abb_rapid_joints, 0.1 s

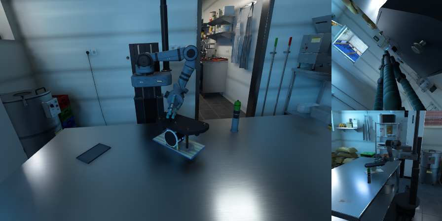R joints -9 -74 76 132 -114 87 -87, 517 157 173, 93 -26 -24, -23 6 -97, 18. Torso joints 813. Base. Camera 1293 115 512, -93 2 -37, 4 100 -5
MoveAbsJ [-9.3,-73.8,75.8,131.5,-114.1,87.3,-87.4], vmax, fine, tool0;
g_MoveTo 17.7;
Set_torso [813.0];
Set_base [0.0,0.0,0.0];

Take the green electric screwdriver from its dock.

MoveAbsJ [-9.4,-74.1,74.3,133.0,-113.8,87.2,-87.3], vmax, fine, tool0;
